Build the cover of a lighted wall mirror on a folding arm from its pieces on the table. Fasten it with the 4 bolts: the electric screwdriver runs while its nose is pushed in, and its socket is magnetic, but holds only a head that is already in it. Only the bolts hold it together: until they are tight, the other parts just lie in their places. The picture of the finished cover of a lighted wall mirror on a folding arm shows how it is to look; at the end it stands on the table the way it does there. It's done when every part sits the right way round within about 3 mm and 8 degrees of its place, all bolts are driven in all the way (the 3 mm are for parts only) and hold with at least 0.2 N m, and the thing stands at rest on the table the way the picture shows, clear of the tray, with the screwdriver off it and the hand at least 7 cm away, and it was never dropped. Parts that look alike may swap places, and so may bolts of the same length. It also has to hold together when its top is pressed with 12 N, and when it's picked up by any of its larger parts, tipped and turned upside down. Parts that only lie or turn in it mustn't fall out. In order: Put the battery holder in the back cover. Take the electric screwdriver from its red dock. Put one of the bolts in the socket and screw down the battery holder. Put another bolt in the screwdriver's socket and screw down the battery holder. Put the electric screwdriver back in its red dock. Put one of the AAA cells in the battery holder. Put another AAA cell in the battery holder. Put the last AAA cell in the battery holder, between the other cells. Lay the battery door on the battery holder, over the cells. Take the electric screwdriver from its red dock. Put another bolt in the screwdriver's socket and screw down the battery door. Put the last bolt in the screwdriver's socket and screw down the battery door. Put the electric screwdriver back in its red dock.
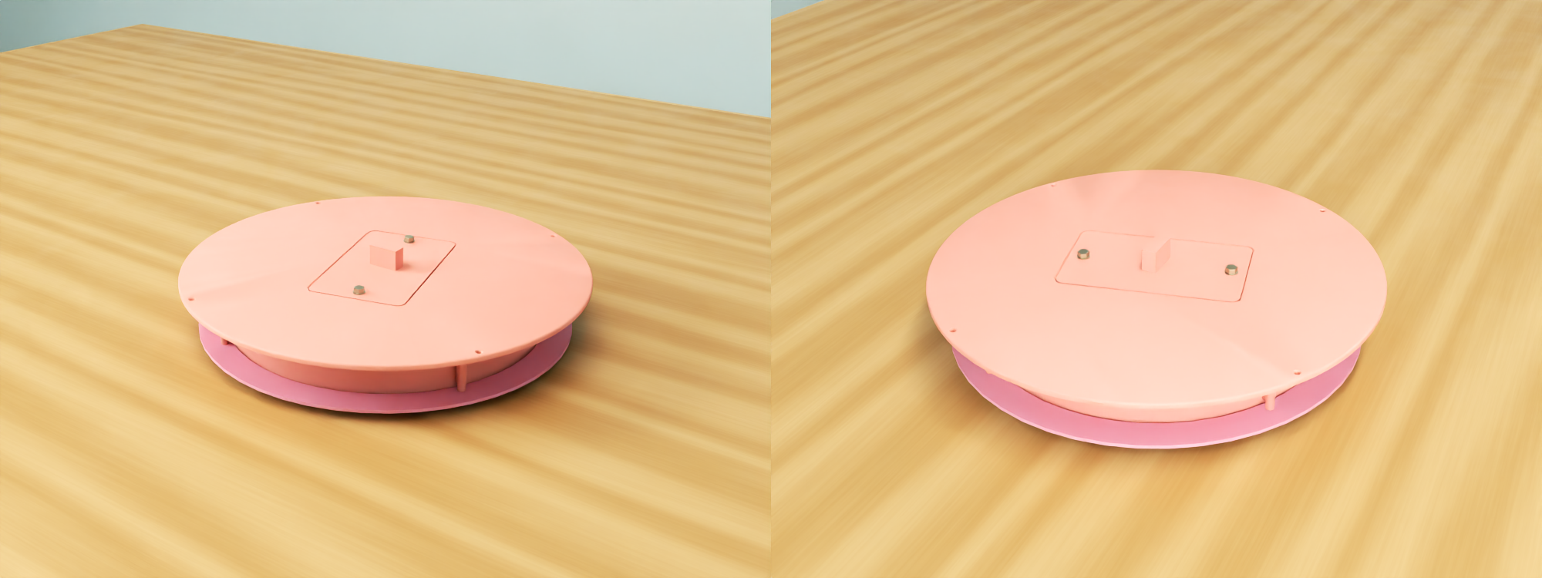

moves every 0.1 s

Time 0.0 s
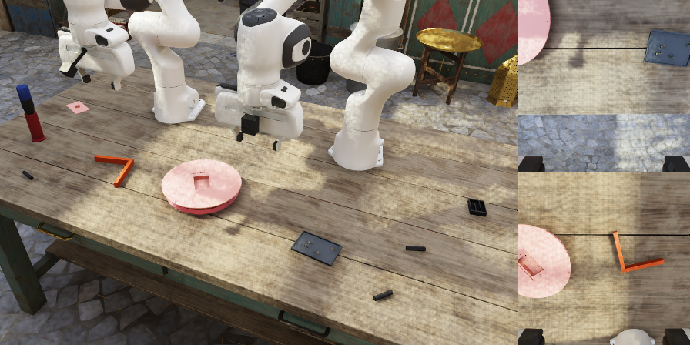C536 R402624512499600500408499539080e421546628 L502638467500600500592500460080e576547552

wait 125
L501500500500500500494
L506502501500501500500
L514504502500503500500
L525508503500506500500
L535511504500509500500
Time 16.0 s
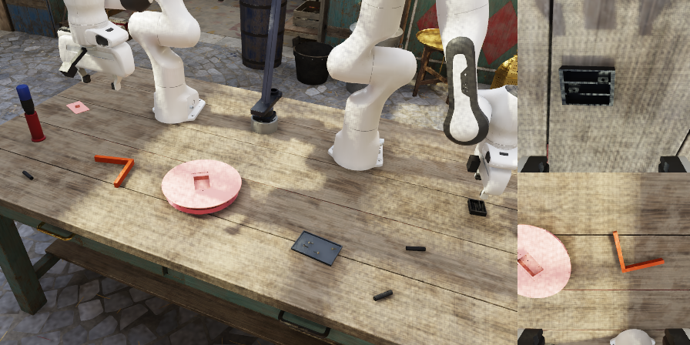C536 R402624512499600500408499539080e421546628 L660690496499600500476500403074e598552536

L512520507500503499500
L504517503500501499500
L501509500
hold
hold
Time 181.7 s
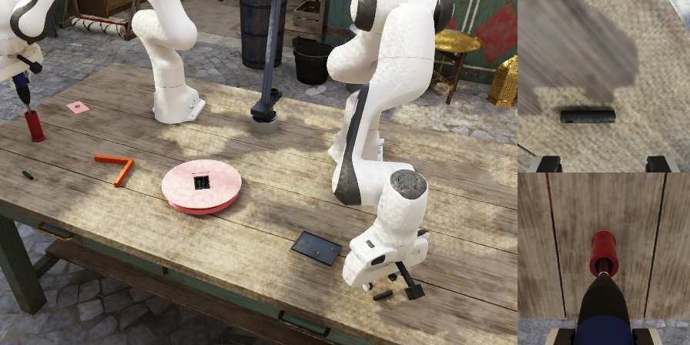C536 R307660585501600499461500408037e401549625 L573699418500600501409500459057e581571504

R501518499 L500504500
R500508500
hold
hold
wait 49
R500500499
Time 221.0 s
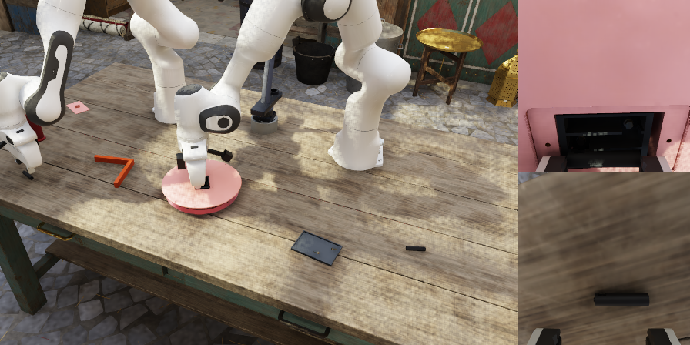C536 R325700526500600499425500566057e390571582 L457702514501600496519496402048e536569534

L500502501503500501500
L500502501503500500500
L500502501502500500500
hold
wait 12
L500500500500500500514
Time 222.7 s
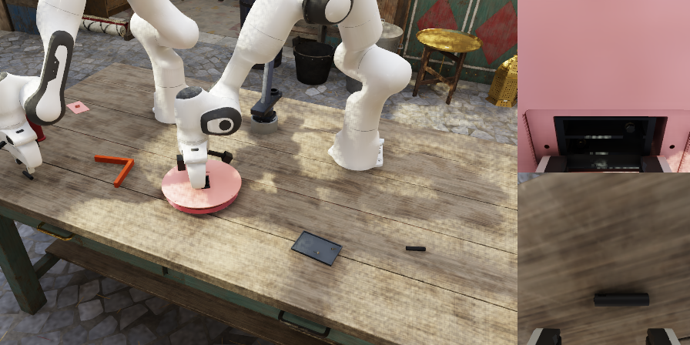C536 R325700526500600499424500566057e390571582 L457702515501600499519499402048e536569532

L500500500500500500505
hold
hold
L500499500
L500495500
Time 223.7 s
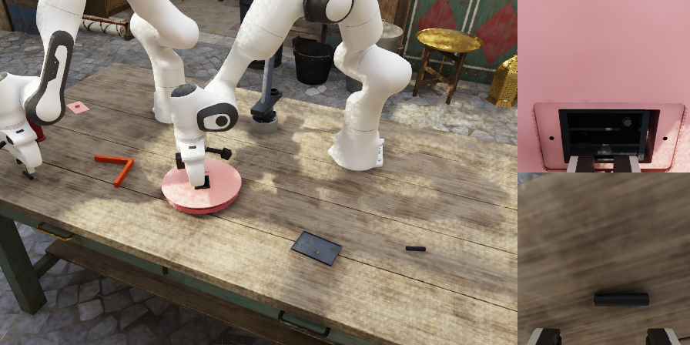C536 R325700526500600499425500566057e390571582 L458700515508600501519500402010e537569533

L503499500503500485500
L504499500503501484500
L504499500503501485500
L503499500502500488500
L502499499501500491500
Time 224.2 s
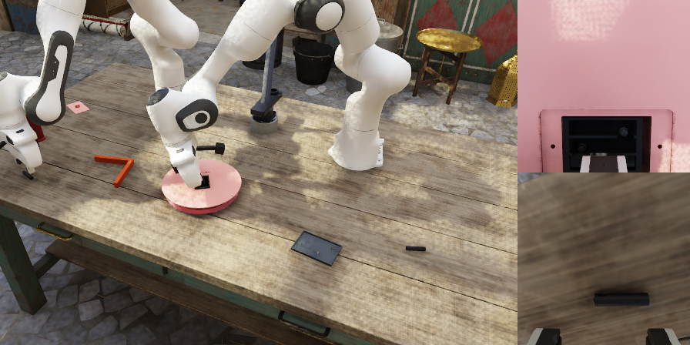C536 R325700526500600499424500566057e390571582 L460700515532594506518500402000e532574532

L501500500501500494500
hold
hold
L499503500
L500505500
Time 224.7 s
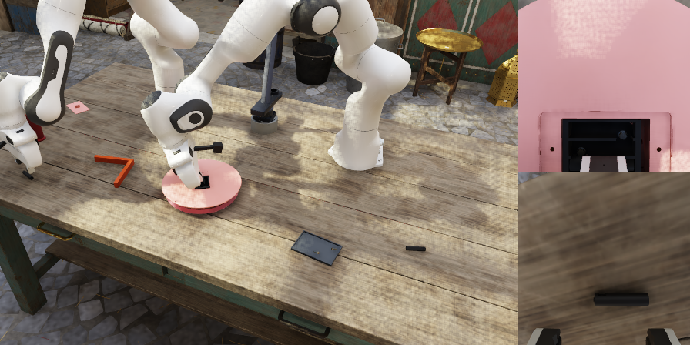C536 R325700526500600499425500566057e390571582 L460700515537593507518500402000e530576531

L500505500
L500503500
L500503500
L500503500
L500503500
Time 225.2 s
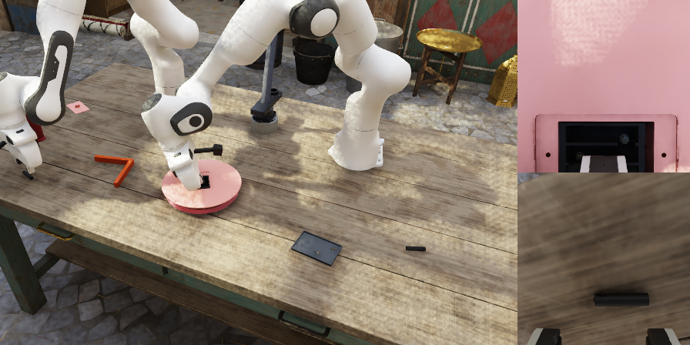C536 R325700526500600499425500566057e390571582 L460702515537593507518500402000e530576531

hold
L500503500
hold
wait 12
L499503500
L498503499
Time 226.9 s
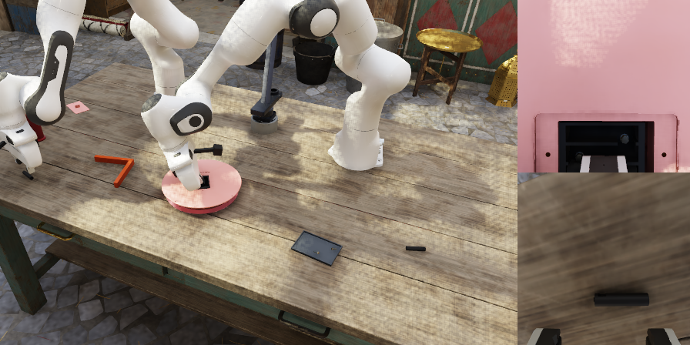C536 R325700526500600499425500566057e390571582 L460702515537592507518500402000e530577531

L497504499
L498504499
L499503500
hold
L500501500
L500499500
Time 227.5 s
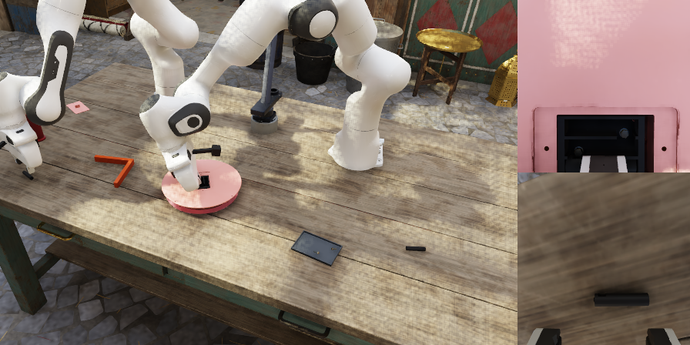C536 R325700526500600499424500566057e390571582 L459702514537592507518500402000e529577531

L502497501
L504496501
L503498500
L501501500
L500503500
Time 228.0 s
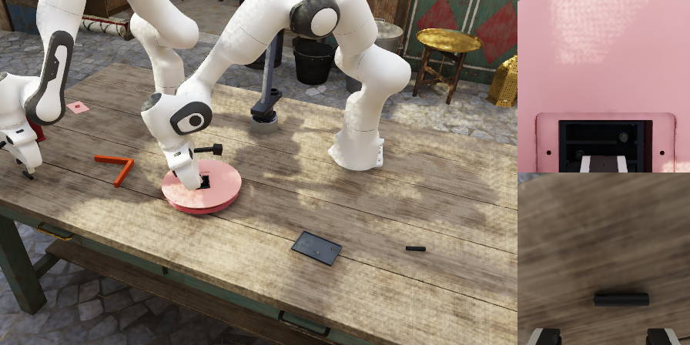C536 R325700526500600499425500566057e390571582 L460701515537593507518500402000e530576531

L500503500
L500503500
L501503500
L501504500
hold
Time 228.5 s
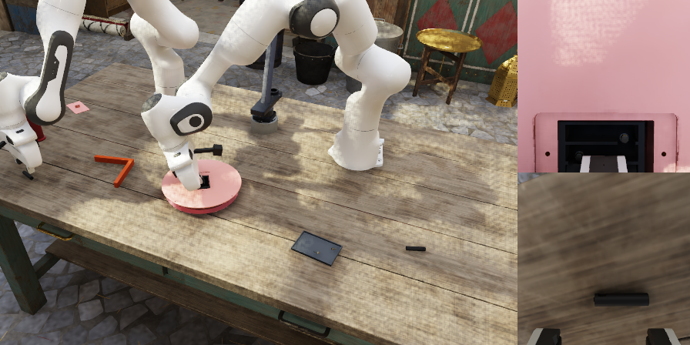C536 R325700526500600499425500566057e390571582 L460702514537593507518500402000e530577531

L500504500
L499504500
L498504500
L497504499
hold
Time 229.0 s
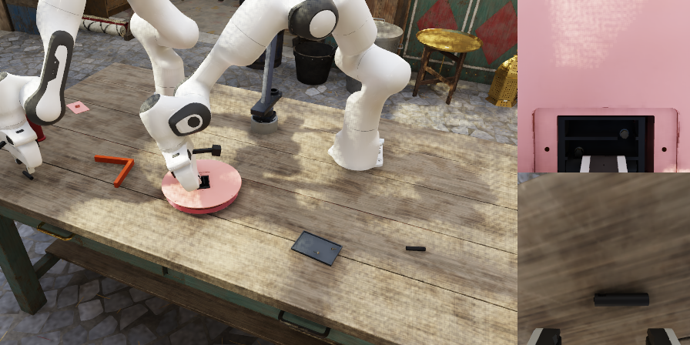C536 R325700526500600499425500566057e390571582 L459702514537593507518500402000e529577531

L500503500
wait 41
R500500500500500500460
R499502500500500500460
R497506500500500500460
R495509501501500500460
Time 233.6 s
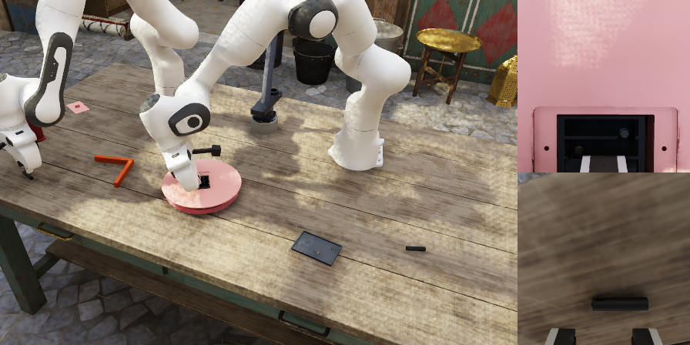C536 R324702526500600499424500566030e390572582 L459702514537593507518500402000e529577531

R495509503501500500470
R496509503500499501500
R496510503
R496509502
R495508503500500500500
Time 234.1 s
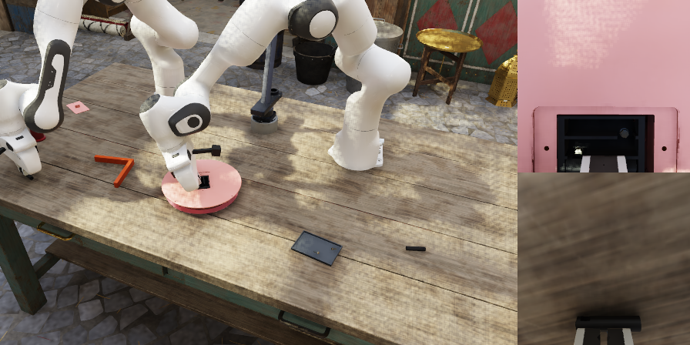C536 R322706527499600500424499565005e387575580 L459702514537593507518500402000e529577531

R497507502
R499505501
R500502500
R501502500
R501503500
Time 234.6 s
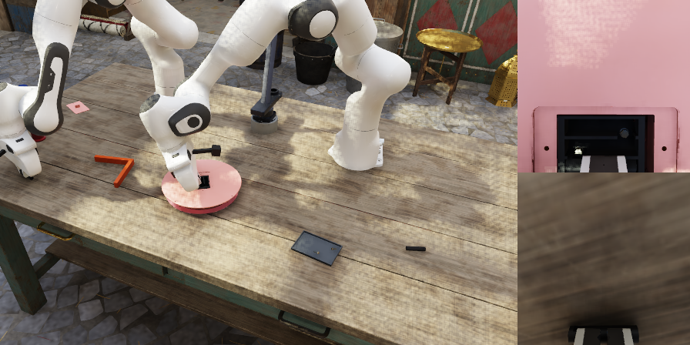C536 R321708528499600500424499565005e386576579 L459702514537593507518500402000e529577531

R500503500
hold
R501503501
R502503502
R503503503
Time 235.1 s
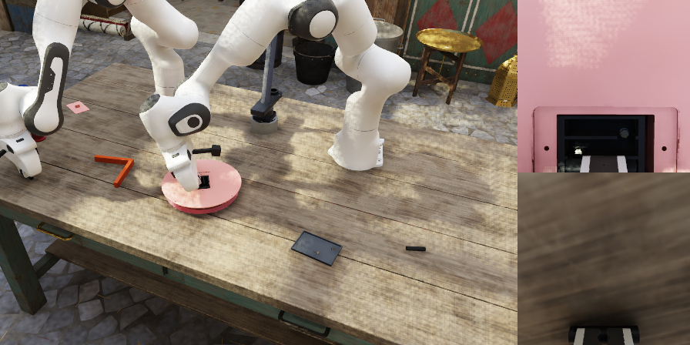C536 R321708528499600500424500565005e386576579 L459702514537593507518500402000e529577531

R504503504
R504503505
R504503505
R504503505
R505503506
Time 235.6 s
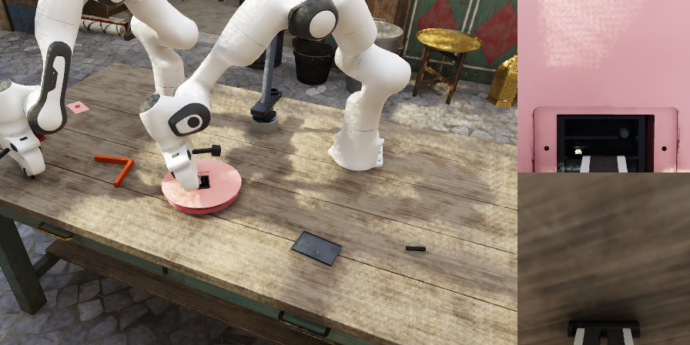C536 R323708530499600500424500565005e386575580 L459702514537593507518500402000e529577531

R505503506
R504503505
R504503505
R504503505
R505503505
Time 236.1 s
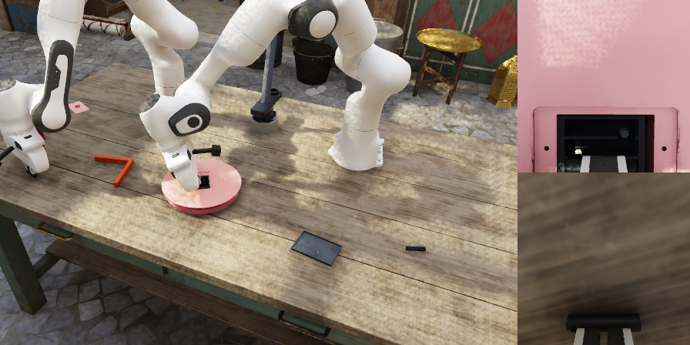C536 R325708533499600499424500565005e387574581 L459702514537593507518500402000e529577531

R504503504
hold
R501502501
R501501501
R501500500
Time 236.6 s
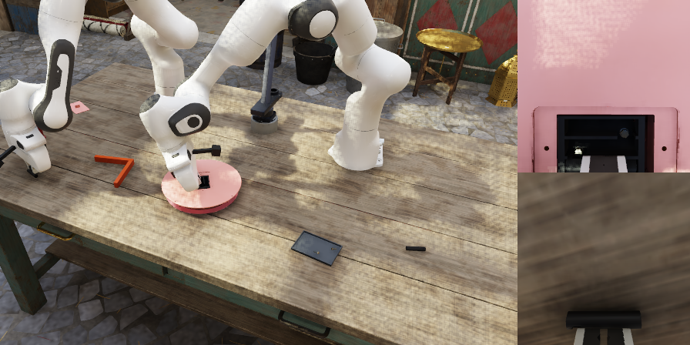C536 R326708533499600500424500565005e387573582 L459702514537593507518500402000e529577531

R500498500501500500540
R500495499500500500540
R500491497500500500540
R501488494500500500540
R501485490500499500532
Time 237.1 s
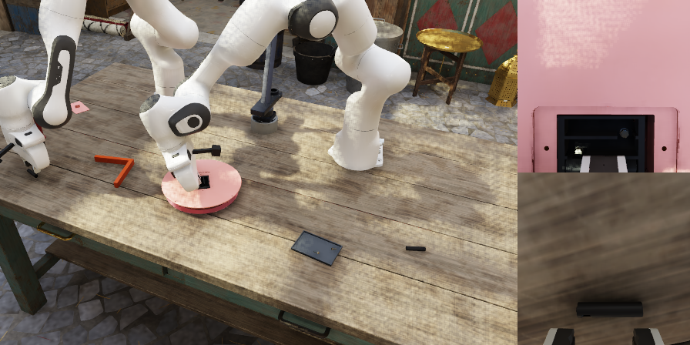C536 R326704532499600500424499565046e389572582 L459702514537593507518500402000e529577531

R501485490
R501488491
R502493493
R500496497
hold
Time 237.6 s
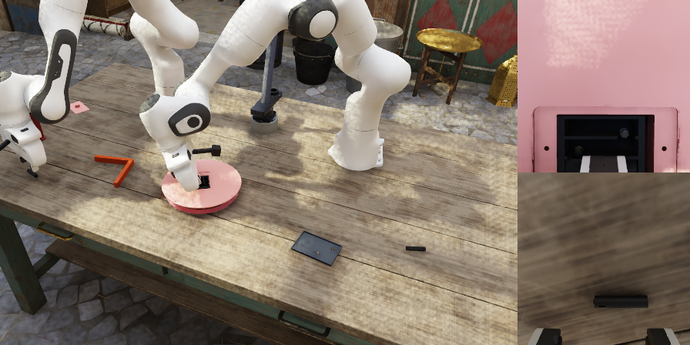C536 R327700528499600500423499564057e391570583 L459702514537593507518500402000e529577531

hold
hold
Re488498510
hold
hold
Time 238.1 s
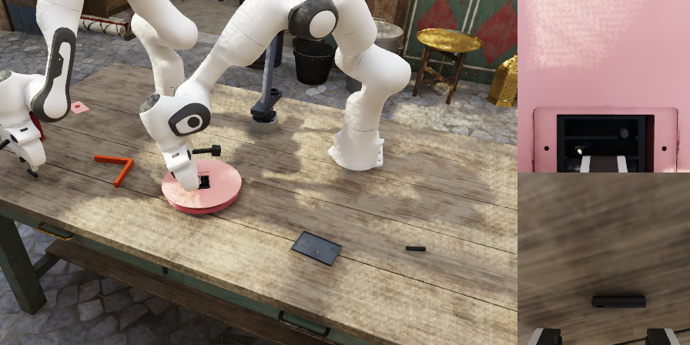C536 R326700528499600500424499565057e388569586 L459702514537593507518500402000e529577531

hold
R499500501
hold
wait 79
R500502500500500500460
R500504502500501500460
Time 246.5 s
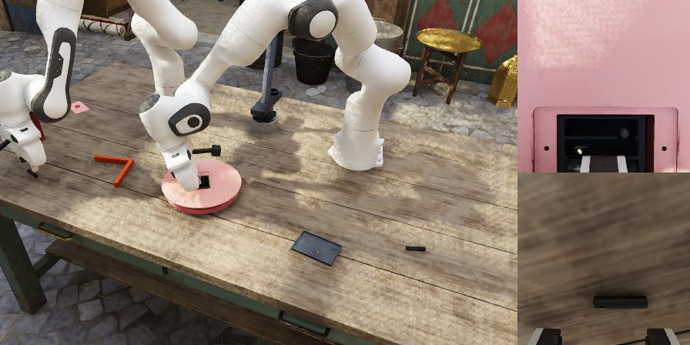C536 R326700528499600500423499564057e388569586 L459702514537593507518500402000e529577531

R500506504500501500460
R499507505500500500465
R500508506
R500508506
R499508505
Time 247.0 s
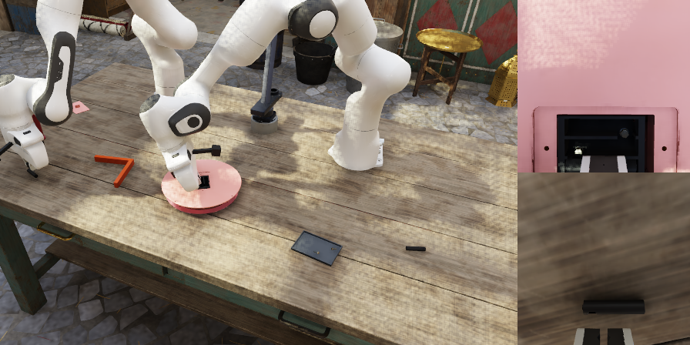C536 R326704531499600500424499565005e387571585 L459702514537593507518500402000e529577531

R499508505
R499508505
R499507505
R499505504
R500503502
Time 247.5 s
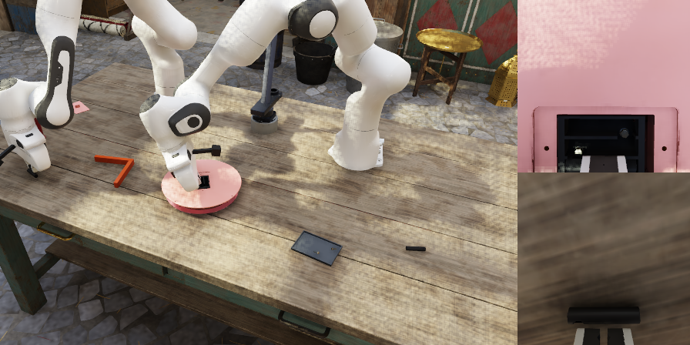C536 R326707533499600500424499565005e385572585 L459702514537593507518500402000e529577531

R500503500
R500503500
R500502500
R500502500
R500502500
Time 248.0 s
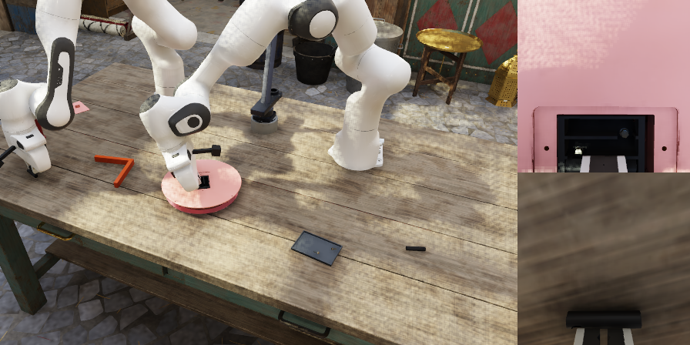C536 R326708533499600500424499565005e384573584 L459702514537593507518500402000e529577531

hold
R500502500
R499502498
R497502497
R496503496
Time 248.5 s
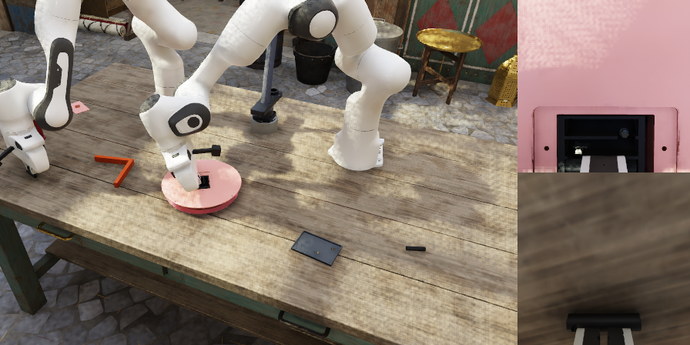C536 R325708532499600500424500565005e384573584 L459702514537593507518500402000e529577531

R496503496
R497502496
R496503496
R496503496
R496503496
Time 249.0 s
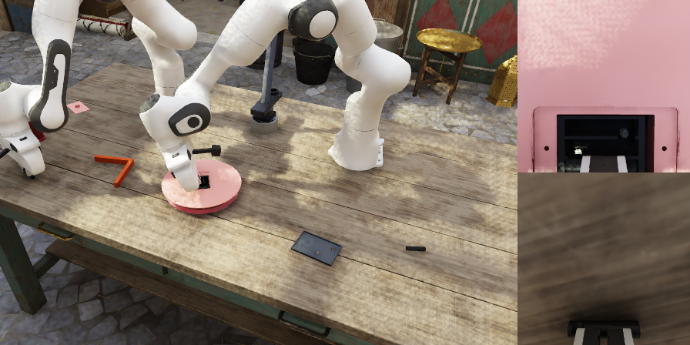C536 R323708529499600500424500565005e383575583 L459702514537593507518500402000e529577531

R496503496
R497503496
R497503497
R498503498
R499503499
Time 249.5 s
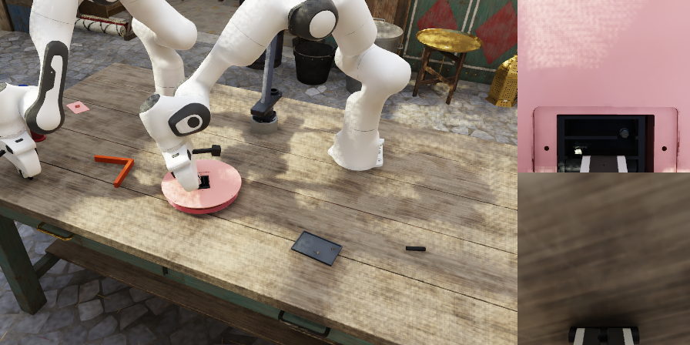C536 R321708527499600500424500565005e382576582 L459702514537593507518500402000e529577531

R500502500
R500501501
R500500501
R500499500
R500496500500500500540
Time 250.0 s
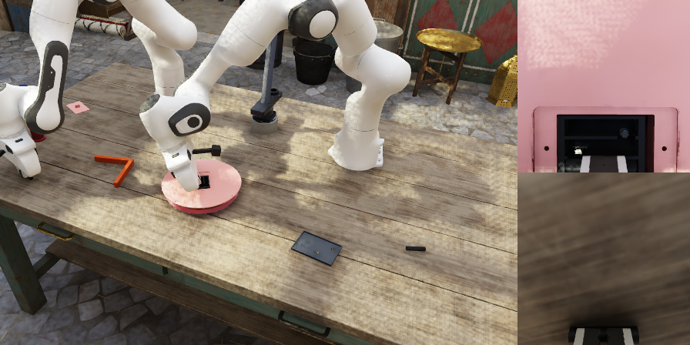C536 R321708527499600500424500565005e383576582 L459702514537593507518500402000e529577531

R501493501500500500540
R502491502500500500540
R504492504500500500540
R504494504500500500529
hold
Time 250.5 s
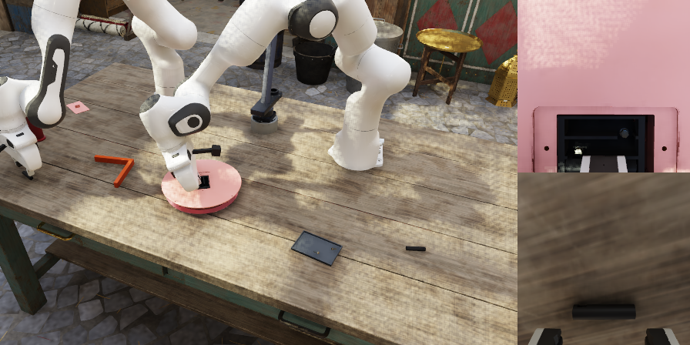C536 R322704529499600500424500565057e384573584 L459702514537593507518500402000e529577531

hold
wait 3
R500500501
hold
hold
hold
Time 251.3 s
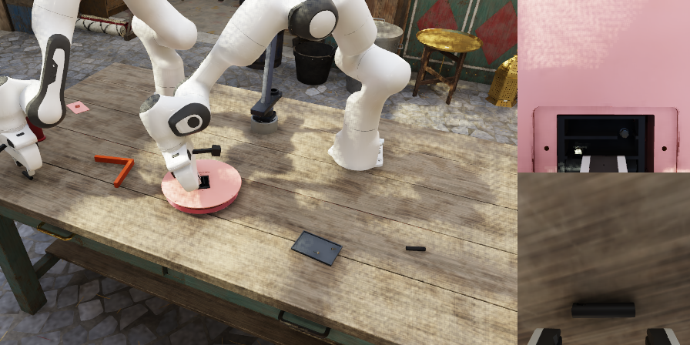C536 R322704529499600500424500565057e384573584 L459702514537593507518500402000e529577531

Re493499506
hold
hold
hold
R499500500
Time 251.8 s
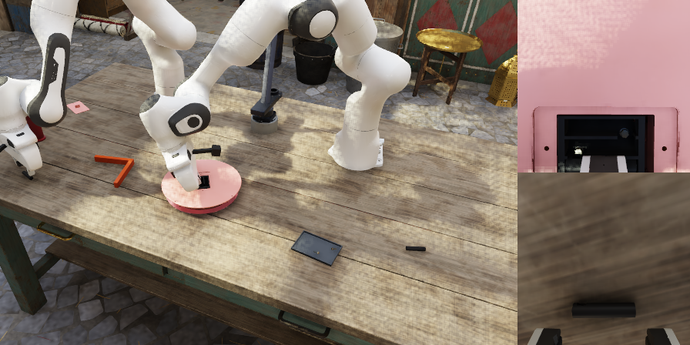C536 R322704529499600500424500565057e383573586 L459702514537593507518500402000e529577531

hold
hold
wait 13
R500501500501500499500
R500504500503500497500
R499507500503500497500
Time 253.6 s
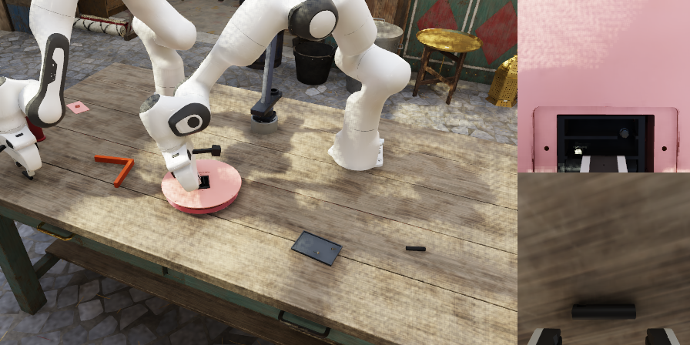C536 R322705529501600502424500565057e382573585 L459702514537593507518500402000e529577531

R499509500502500498500
R500508500501500499500
R501507500
R500506500
hold
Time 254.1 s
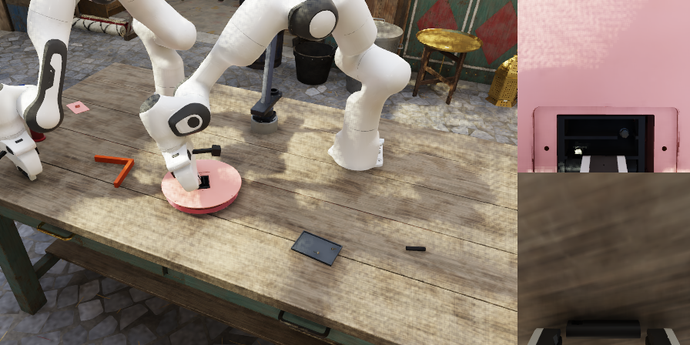C536 R322709529503600504424500565057e381576583 L459702514537593507518500402000e529577531

R500501500500500500496
hold
hold
R500500500500500500496
R500499500500500500496
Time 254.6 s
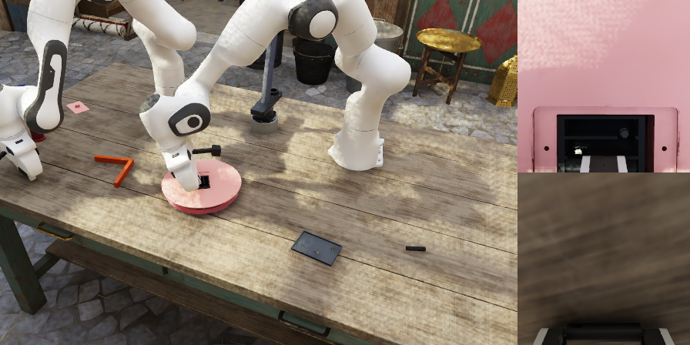C536 R322709529503600504424500565050e380576583 L459702514537593507518500402000e529577531

R500500500500500500496
R500500500500500500496
hold
R500500500500500500496
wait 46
R501495500 L501500500
R502488499500501500500 L501498500
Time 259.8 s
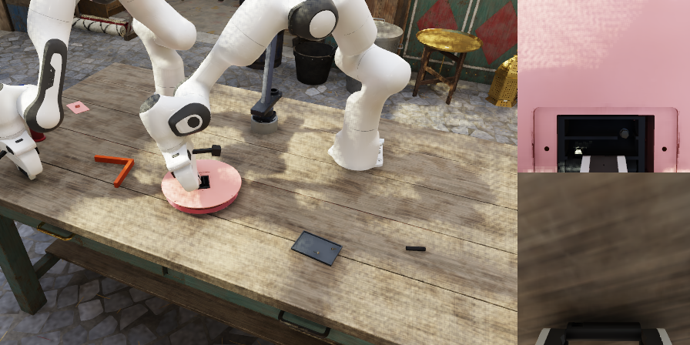C536 R322708529503600504424500565048e381576584 L459702514537593507518500402000e529577531

R510480498500502500500 L500493500
R521477498500503500500 L500487499500500500540
R536481496500504500500 L507482496501503501540
R546487495500506500500 L518480492502506502540
R551492494500507500500 L532484486503510503540
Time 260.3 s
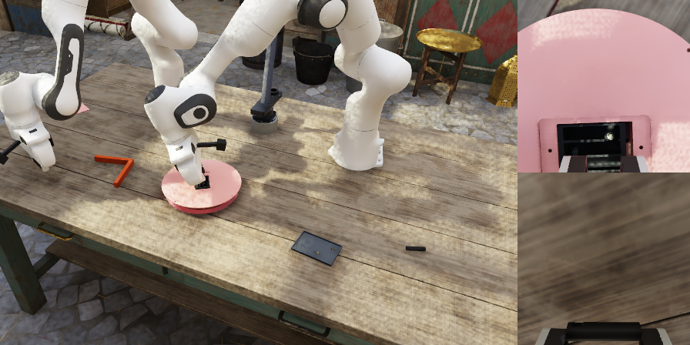C536 R339699527503600503430500571048e390567588 L464694512536593506512502401029e534572532

R550493494500507500500 L543490482504514504535
R551494493500507500500 L549497480505515504500
R550495492500507500500 L548499481505515504500
R551496493500507500500 L549500481505515504500
R553496494500506500500 L549500480505515504500
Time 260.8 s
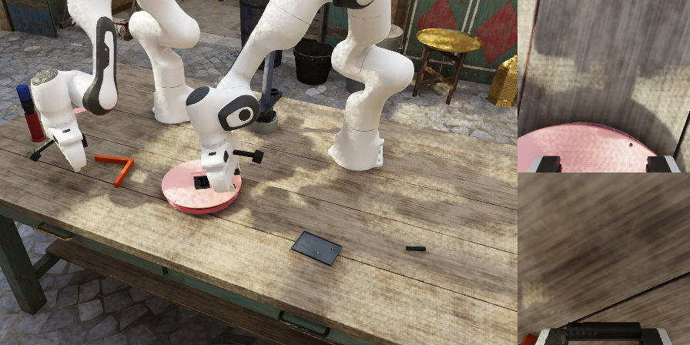C536 R366696524502600502441500580048e402560590 L489693502530595505482511402057e549560533

R554496495499506500500 L547501478504515504500
R553496496499507500500 L545501478504515504500
R552497496499507500500 L545500476504516504500
R552497494500507500500 L546500474503516504500
R551497493500507500500 L547501472503515504500
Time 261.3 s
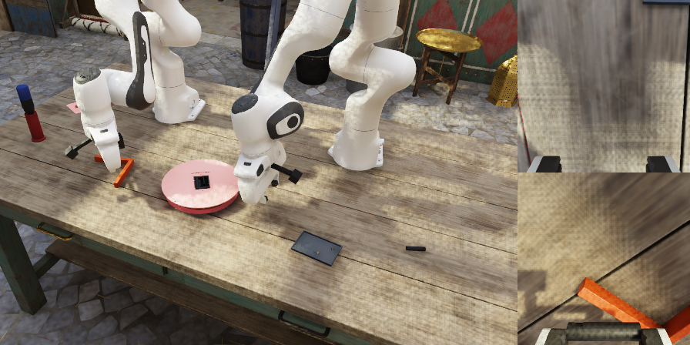C536 R394694521502600500452501588048e412557594 L514693490523597504453515413057e562555534

R551496492500506500500 L547501472503515504500
R552495492499506500500 L545500472503515504500
R553495493499507500500 L543499473502516504500
R553496495499507500500 L544499476502516504500
R552497495500506500500 L547499478502515504500
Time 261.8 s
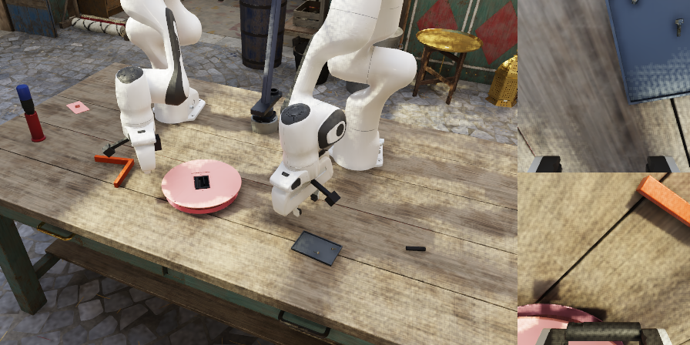C536 R422692518501600498464502593048e421556595 L538693476516599503428514432057e571553533

R552498495500506499500 L547500480502515503500
R552499495499507499500 L547501480501516503500
R552498495499507500500 L546501482501516504500
R552497495499506501500 L547500483501516504500
R549496494499506500500 L548499484500516503500
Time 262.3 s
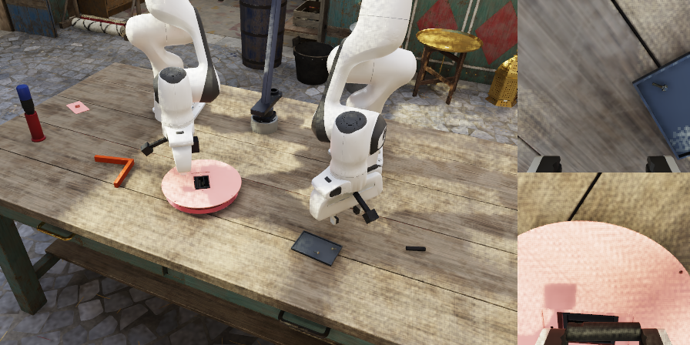C536 R450691516500600497477503597048e430557595 L563693466509600502410509457057e579552532

R545498495500505500500 L550499486500516503500
R531502496500504499500 L551499489500516503500
R517505499 L552500491500516503500
R506504499499501499500 L553502491500516503500
L552504490500515503500
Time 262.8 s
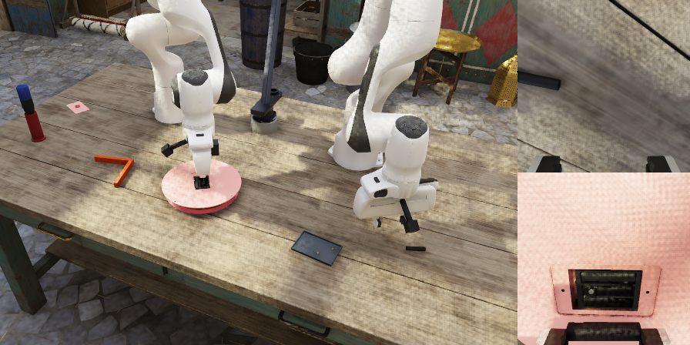C536 R461692515500600497482503598048e436559593 L591694461503600500401503486057e588553530

L544508491500513502500
L533512493500510502500
L519515496500506501500
L508513498500502500500
L501508499
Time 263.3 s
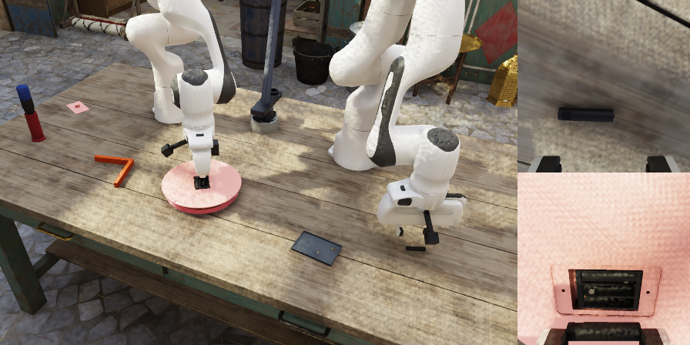C536 R461692515501600497482503598048e436559592 L603699458499600500400500499057e595557523

hold
hold
hold
L500500500
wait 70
R501501500
R502505501499500500500
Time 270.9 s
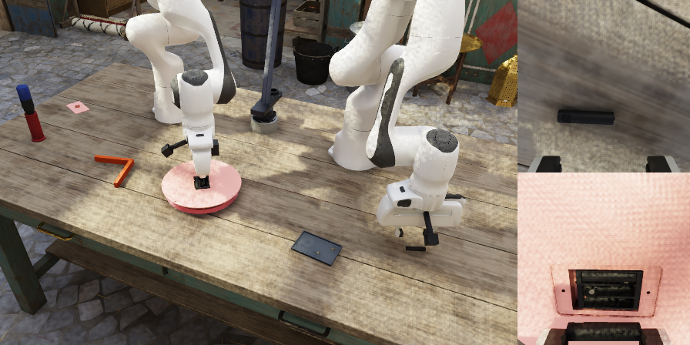C536 R461692514501600497482503598048e436559592 L603700458500600500400500499057e595557523

R503510502498500500500
R505515502497500500500
R507517501497500500500
R505514501498500500500
R502509501
